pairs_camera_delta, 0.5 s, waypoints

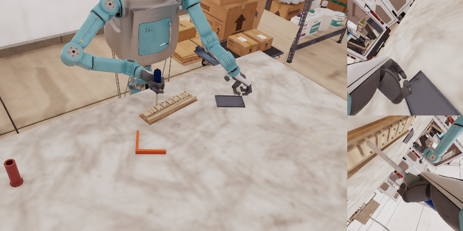R -64 -115 1545, 27 65 -71, 96 -15 23, 0, tips 36 63 103, 20 35 72, 5 34 71. L 351 -105 1751, -7 77 64, -100 -6 -3, 0, tips 18 -36 106, 18 -58 108, 6 -44 74. Base. Camera 1060, 6 -77 -64

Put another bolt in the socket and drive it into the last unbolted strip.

R: position x=+7 y=-3 z=+1 rotation rx=-0.9 ry=-1.9 rz=+2.2 thumb thumb_x=-2 thumb_y=+2 thumb_z=-1 index index_x=+2 index_y=+11 index_z=-16 middle middle_x=+0 middle_y=+10 middle_z=-12 | L: position x=+0 y=+0 z=+0 grip=+1 thumb thumb_x=+0 thumb_y=+0 thumb_z=+0 index index_x=+0 index_y=+0 index_z=+0 middle middle_x=+0 middle_y=+0 middle_z=+0
